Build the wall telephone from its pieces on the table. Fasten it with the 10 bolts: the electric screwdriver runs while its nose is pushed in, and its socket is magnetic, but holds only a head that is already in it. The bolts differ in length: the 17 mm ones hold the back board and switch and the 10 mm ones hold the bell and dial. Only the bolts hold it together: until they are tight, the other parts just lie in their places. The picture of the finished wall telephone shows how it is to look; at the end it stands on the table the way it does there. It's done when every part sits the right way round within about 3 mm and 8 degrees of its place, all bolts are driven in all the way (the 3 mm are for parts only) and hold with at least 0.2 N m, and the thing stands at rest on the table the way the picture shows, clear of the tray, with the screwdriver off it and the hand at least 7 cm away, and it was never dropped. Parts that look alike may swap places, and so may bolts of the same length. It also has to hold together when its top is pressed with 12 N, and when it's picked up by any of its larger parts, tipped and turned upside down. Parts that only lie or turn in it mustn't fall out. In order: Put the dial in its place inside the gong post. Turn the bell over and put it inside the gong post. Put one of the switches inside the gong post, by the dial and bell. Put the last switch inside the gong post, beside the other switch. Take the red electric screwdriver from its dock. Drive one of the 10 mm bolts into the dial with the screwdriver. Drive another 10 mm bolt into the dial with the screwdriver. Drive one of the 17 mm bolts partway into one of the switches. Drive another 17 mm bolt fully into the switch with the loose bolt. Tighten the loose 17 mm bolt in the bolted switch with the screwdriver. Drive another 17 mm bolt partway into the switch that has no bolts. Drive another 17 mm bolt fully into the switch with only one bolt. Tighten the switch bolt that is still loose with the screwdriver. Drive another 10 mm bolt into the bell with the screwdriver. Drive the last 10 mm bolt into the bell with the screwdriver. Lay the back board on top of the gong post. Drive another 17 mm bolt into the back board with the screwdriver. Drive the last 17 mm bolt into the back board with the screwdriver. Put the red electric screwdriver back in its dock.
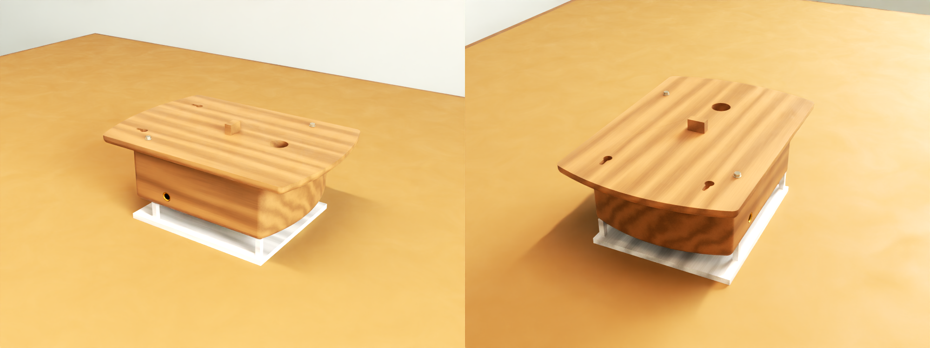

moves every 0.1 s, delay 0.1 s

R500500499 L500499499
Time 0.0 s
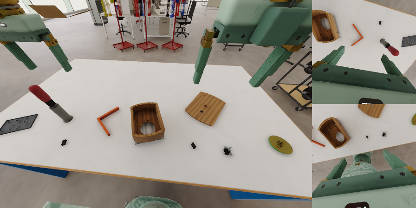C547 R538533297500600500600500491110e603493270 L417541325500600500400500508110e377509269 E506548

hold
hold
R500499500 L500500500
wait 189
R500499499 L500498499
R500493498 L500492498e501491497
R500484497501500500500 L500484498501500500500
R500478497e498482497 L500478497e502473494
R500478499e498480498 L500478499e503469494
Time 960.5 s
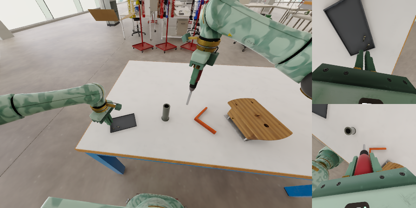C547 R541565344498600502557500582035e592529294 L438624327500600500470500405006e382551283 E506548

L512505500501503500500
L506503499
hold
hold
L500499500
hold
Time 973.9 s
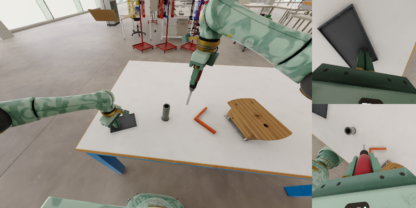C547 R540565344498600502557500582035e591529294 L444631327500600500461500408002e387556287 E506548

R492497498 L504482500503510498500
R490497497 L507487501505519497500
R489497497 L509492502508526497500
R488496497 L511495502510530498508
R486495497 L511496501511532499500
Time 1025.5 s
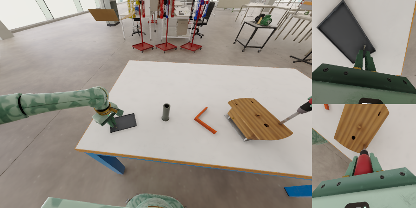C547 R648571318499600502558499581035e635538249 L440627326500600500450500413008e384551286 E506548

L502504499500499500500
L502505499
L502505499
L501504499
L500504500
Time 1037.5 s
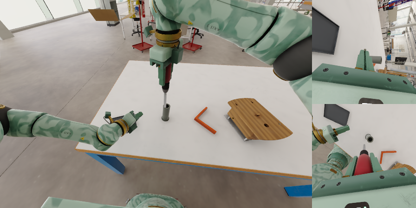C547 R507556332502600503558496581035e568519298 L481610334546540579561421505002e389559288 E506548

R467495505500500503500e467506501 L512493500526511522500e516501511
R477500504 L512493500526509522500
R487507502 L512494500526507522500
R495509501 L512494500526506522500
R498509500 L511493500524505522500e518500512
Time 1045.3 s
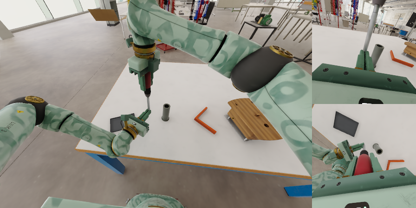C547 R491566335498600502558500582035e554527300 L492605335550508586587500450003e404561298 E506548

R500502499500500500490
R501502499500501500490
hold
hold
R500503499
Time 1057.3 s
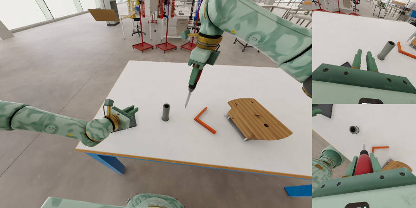C547 R541561339498600502558500581035e592529294 L473601336547538580586501449016e384547287 E506548

R550501502 L478494507490501506500e484483482
R550501501 L478494506490501506500e487484485
R550501502 L479495506490500506500e490485487
R550501503500500500500 L481495506491500506500e492487489
R550500502 L483495505492501505500e494489491
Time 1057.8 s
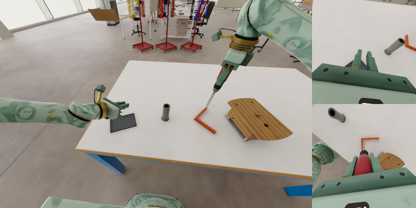C547 R571563341497600502558500581035e610533283 L460598341542559569585500448016e375536277 E506548

R551502501 L485497504493501505500
R551500502e516499484 L487496504494500504500e497492495
R550502502 L489497502495500503500
R546501502 L491497501496500503500
R541500501 L493497501497500502500e499498498
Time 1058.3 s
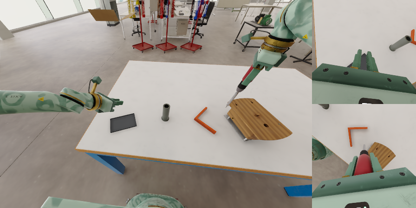C547 R599565343497600502558500581035e618535276 L453596343538568562585500447016e374532274 E506548

R531500501 L495498501498500501500
R521499501 L497499501498500501500e499503499
R512498500 L498499500
R506498500 L498500499
hold
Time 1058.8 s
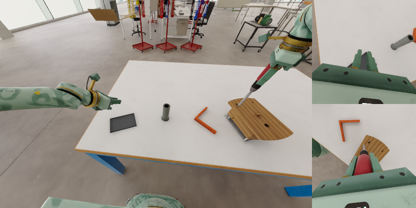C547 R609564343498600502558500581035e620535274 L452595343537571560585500447016e373532273 E506548

hold
hold
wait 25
R500499499
R499500499
R499501499
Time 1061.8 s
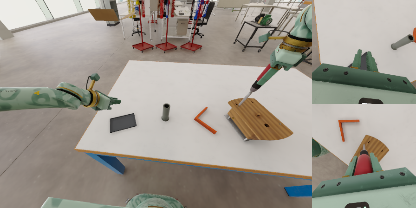C547 R610564343498600502558500581035e619535274 L452595343537571560585500447016e373532273 E506548

hold
R500499500
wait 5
R500499499
hold
R499500499
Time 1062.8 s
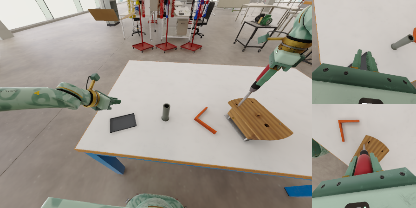C547 R610565343498600502558500581035e619536274 L452595343537571560585500447016e373532273 E506548

R499500499
R500500499
R500500499
R500500499
R499500499
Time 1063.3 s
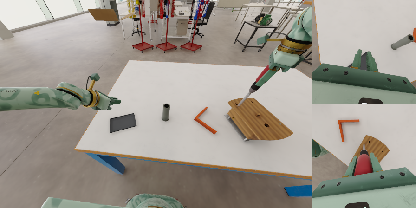C547 R609566343498600502558500581035e620536274 L452595343537571560585500447016e373532273 E506548

hold
hold
hold
hold
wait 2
R500499500
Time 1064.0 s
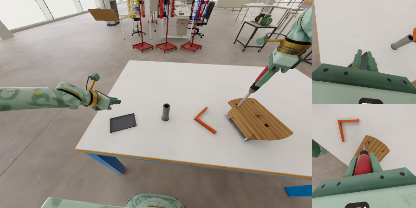C547 R609566343498600502558500581035e620536274 L452595343537571560585500447016e373532273 E506548

R500503500
R500506499
R500507499
R500505500
R499504500
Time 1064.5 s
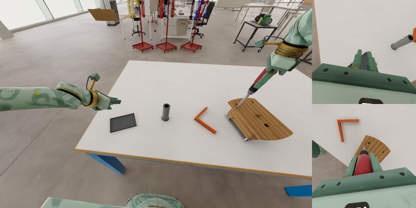C547 R610569343498600502558500581035e620538274 L452595343537571560585500447016e373532273 E506548

hold
hold
hold
R500503500e502498497
R500504500
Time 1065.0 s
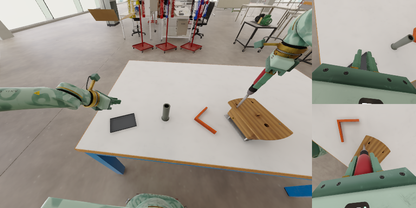C547 R609569343498600502558500581035e620538274 L452595343537571560585500447016e373532273 E506548

R500504500
R500504500
hold
R500504500
hold
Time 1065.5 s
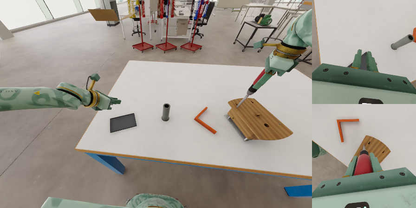C547 R609570343498600502558500581035e620537274 L452595343537571560585500447016e373532273 E506548

R500504500
hold
R500504500
hold
R500504500
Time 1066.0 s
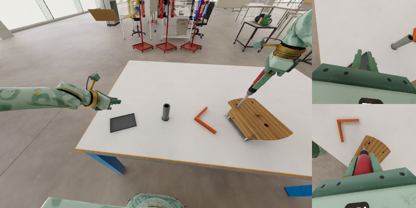C547 R609570343498600502558500581035e620537274 L452595343537571560585500447016e373532273 E506548

hold
R500505500
hold
R500504500
hold
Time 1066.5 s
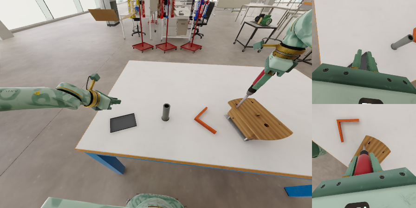C547 R609570343498600502558500581035e620538274 L452595343537571560585500447016e373532273 E506548

hold
R500505500
hold
hold
hold
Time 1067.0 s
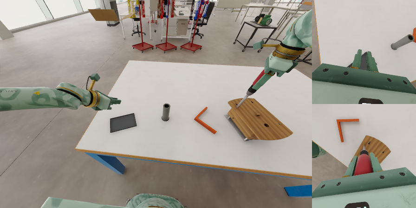C547 R609570343498600502558500581035e620538274 L452595343537571560585500447016e373532273 E506548

hold
hold
hold
hold
hold
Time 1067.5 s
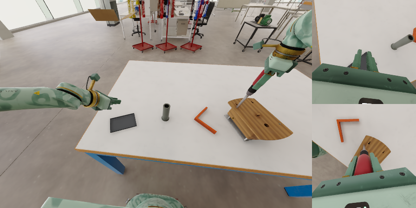C547 R609570343498600502558500581035e620538274 L452595343537571560585500447016e373532273 E506548

hold
R500505500
hold
hold
hold
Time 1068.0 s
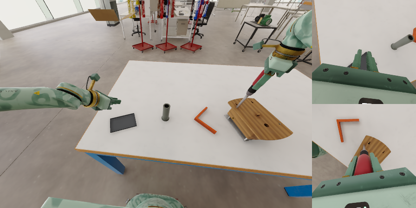C547 R609571343498600502558500581035e620538274 L452595343537571560585500447016e373532273 E506548

hold
hold
hold
R500505500
hold
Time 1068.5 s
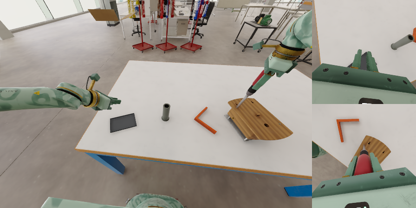C547 R609571343498600502558500581035e620538274 L452595343537571560585500447016e373532273 E506548

hold
hold
hold
hold
hold
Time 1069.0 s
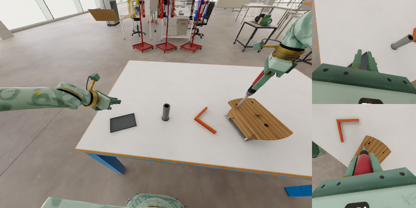C547 R609571343498600502558500581035e620538274 L452595343537571560585500447016e373532273 E506548

hold
R500505500
hold
hold
hold
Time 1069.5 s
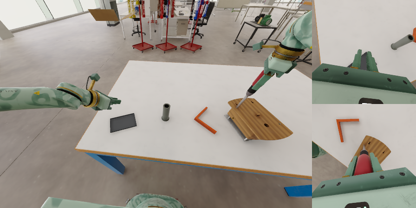C547 R609571343498600502558500581035e620538274 L452595343537571560585500447016e373532273 E506548

hold
hold
R500505500
hold
hold
